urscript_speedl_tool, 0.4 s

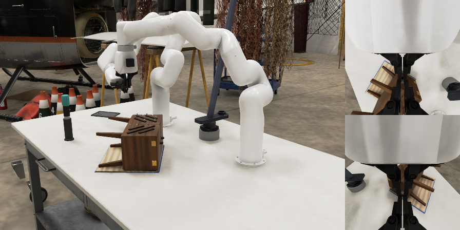R -240 386 1842, 47 38 -79, -86 0 -51, 2. L -221 354 1810, 0 100 0, 86 0 51, 6. Camera 635, 0 27 96, 100 2 0

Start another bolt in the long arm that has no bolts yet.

speedl(in_tool([0.000, 0.002, 0.001, 0.01, 0.00, 0.00]), a=5) # right
rq_move(207) # right
speedl(in_tool([0.000, 0.000, 0.000, 0.00, 0.00, 0.00]), a=5) # left
rq_move(254) # left
